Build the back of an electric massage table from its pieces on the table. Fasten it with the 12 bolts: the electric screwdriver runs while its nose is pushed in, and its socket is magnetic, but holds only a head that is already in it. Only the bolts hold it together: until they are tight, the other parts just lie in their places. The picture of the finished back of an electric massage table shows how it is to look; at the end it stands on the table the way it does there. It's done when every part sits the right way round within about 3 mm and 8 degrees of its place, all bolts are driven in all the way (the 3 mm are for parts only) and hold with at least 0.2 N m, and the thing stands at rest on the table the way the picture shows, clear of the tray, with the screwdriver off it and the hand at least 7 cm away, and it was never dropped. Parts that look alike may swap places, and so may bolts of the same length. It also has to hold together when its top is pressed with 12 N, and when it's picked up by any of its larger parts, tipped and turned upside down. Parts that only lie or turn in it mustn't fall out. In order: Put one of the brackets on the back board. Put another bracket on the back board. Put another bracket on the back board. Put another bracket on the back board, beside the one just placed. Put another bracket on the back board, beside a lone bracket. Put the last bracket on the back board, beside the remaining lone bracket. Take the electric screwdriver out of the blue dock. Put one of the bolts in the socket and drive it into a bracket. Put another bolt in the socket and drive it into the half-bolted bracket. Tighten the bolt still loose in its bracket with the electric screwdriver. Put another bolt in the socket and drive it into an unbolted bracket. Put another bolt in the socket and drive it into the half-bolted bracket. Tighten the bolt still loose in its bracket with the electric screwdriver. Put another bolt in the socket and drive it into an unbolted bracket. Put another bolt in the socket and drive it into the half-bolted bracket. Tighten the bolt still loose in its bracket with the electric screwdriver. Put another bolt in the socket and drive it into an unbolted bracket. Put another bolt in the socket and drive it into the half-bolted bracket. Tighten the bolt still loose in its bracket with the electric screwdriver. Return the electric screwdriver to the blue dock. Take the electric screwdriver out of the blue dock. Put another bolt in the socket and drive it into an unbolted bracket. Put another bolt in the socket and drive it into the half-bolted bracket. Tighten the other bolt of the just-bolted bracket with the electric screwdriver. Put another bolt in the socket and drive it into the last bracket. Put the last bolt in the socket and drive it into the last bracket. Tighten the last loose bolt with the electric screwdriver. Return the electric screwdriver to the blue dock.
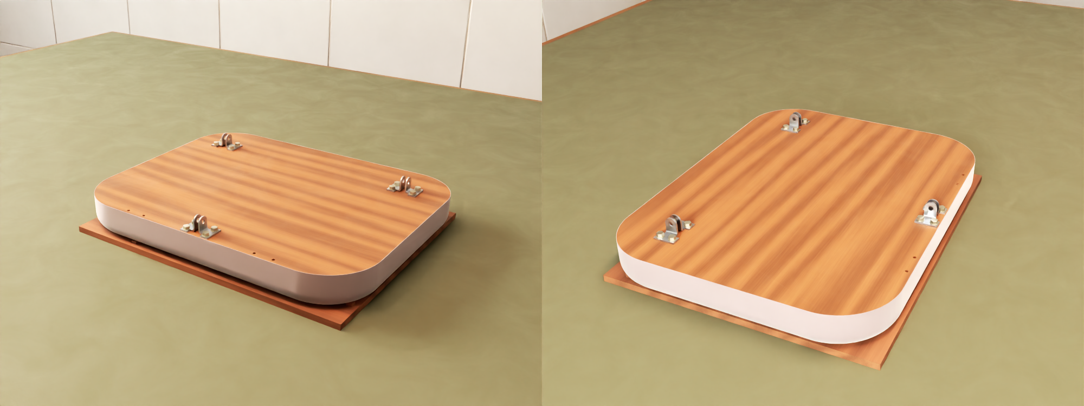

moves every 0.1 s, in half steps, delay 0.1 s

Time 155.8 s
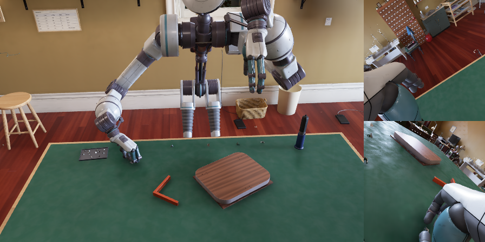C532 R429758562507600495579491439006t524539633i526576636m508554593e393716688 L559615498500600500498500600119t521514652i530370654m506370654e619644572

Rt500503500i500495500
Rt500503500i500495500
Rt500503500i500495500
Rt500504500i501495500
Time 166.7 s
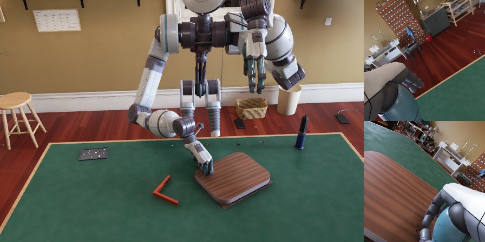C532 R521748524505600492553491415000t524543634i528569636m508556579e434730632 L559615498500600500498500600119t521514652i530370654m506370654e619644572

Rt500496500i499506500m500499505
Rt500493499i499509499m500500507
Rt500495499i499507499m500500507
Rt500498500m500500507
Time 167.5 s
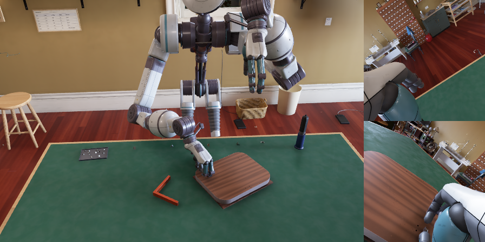C532 R521748523505600492553491415009t524537633i526579635m508555592e434730632 L559615498500600500498500600119t521514652i530370654m506370654e619644572

R498486499m500500501
R491478498
R485474498
R481474497
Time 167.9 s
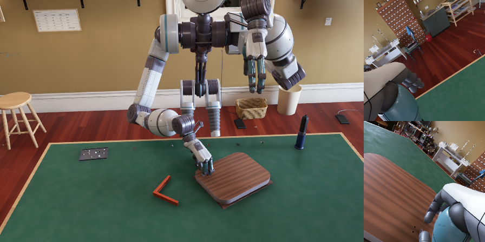C532 R520744523505600492553491415008t524538633i526579635m509554593e433729631 L559615498500600500498500600119t521514652i530370654m506370654e619644572

R479478498
R481484497
R487492497
hold
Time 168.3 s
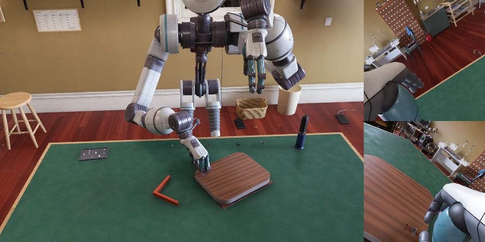C532 R516741523505600492553491415008t524538633i526579635m509554593e430727631 L559615498500600500498500600119t521514652i530370654m506370654e619644572

hold
R500500500
hold
Re512508505
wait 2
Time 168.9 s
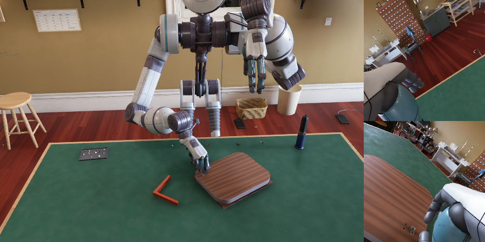C532 R516740523505600492553491415008t524538633i526579635m509554593e431728631 L559615498500600500498500600119t521514652i530370654m506370654e619644572

hold
hold
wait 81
R504498505t500503500i500497500
R506494515497496503500t500501500i500499500
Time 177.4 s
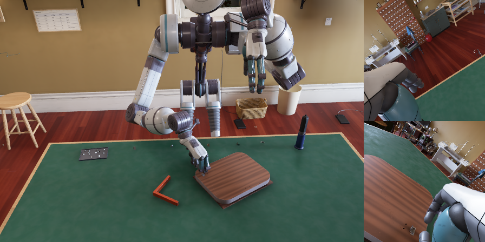C532 R516741523505600492553491415008t524538633i526579635m509554593e432728631 L559615498500600500498500600119t521514652i530370654m506370654e619644572

R515490531493490506500t500502499i500498499m500500498
R528490550488484509500t500503499i500496499m500499496
R546492568487480512500
R560496583485476514500t500503499i500497499m500500496
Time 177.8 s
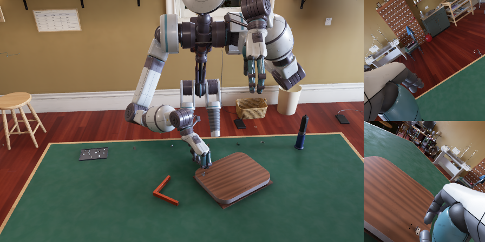C532 R520739530501599487560489421003t524541632i527575634m509554590e430729635 L559615498500600500498500600119t521514652i530370654m506370654e619644572

R566500590485474514500t500503499i500498499m500500496
R565504592487472514500m500500496
R555506595489472513500t500502500i500498500m500500496
R538512602491472511500t500498502i500502502m500500507
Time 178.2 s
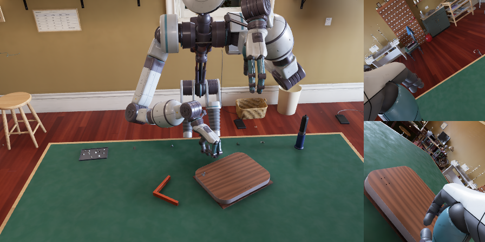C532 R532739548494597476574488434000t524544631i527572633m509554585e430731639 L559615498500600500498500600119t521514652i530370654m506370654e619644572

R517518607494472510500m500501508
R495518609496472509500m500500504
R480520607498474509500m500501502
R468526604500476508500
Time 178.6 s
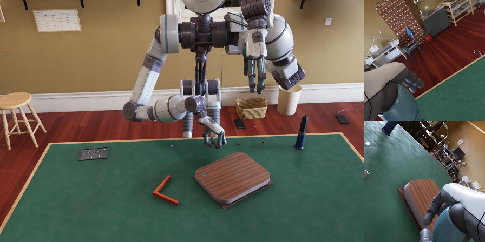C532 R535742569492595469586491451001t524542633i527574635m509554591e420730649 L559615498500600500498500600119t521514652i530370654m506370654e619644572

R468530594504478507500
R475534582505480505500m500500501
R483534561505484503500
R490528540505488503500
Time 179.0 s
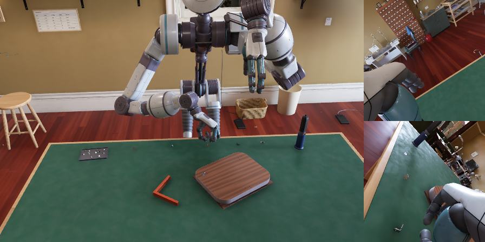C532 R530747586492595469593495463002t524542633i527574635m509555593e411727657 L559615498500600500498500600119t521514652i530370654m506370654e619644572

R496518522503492503500
R498508509
hold
hold
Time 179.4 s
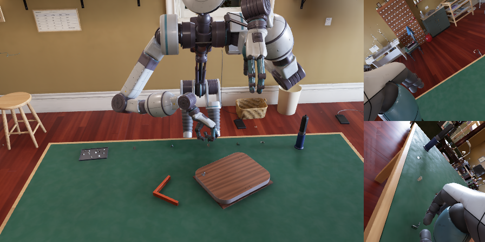C532 R529751592493595470595497468002t524542633i527574635m509554593e407725660 L559615498500600500498500600119t521514652i530370654m506370654e619644572

hold
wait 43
R502504501
R507506504
R510512508
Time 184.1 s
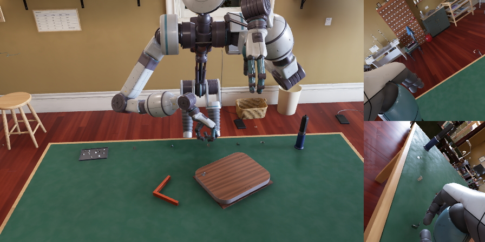C532 R529752592493595470595497468002t524542633i527574635m509554593e408726660 L559615498500600500498500600119t521514652i530370654m506370654e619644572

R510516508
R510522508
R508524506
R505522503
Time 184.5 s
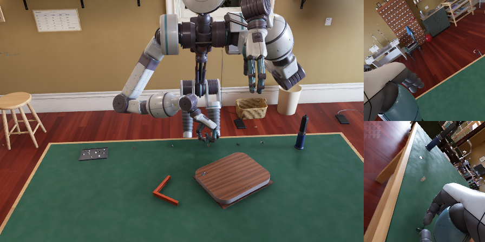C532 R531755594493595470595498468002t524542633i527574635m509554593e409727662 L559615498500600500498500600119t521514652i530370654m506370654e619644572

R502516499
R500512500
R500508500t500502500i500498500
R500504500t500505500i500495500
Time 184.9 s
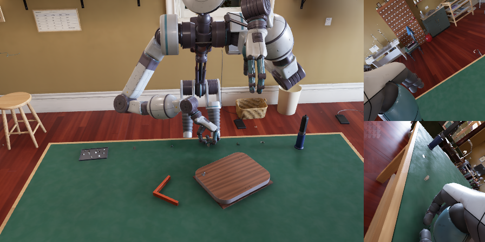C532 R531758594493595470595497468002t524542633i527574635m509554593e409728663 L559615498500600500498500600119t521514652i530370654m506370654e619644572

R500502500t500505500i500495500
Rt500504500i501495500
Rt500504500i501495500
hold
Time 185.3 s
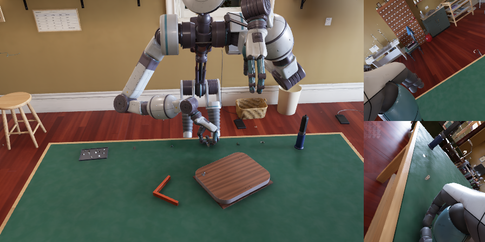C532 R531759594493595470595497468000t524547634i528568636m509554593e409728663 L559615498500600500498500600119t521514652i530370654m506370654e619644572

Rt500501500i499500500
Rt500501499i500499499m500500498
Rm500500496
Rt500502499i500497499
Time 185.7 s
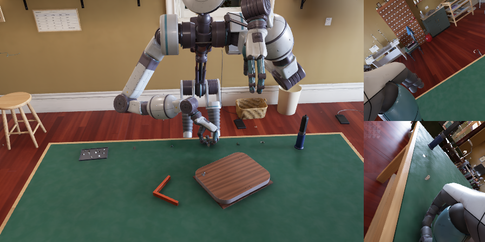C532 R531759594493595470595497468000t524549634i528567635m509555593e409728663 L559615498500600500498500600119t521514652i530370654m506370654e619644572

Rm500500496
Rm500500497
Rm500500497
hold
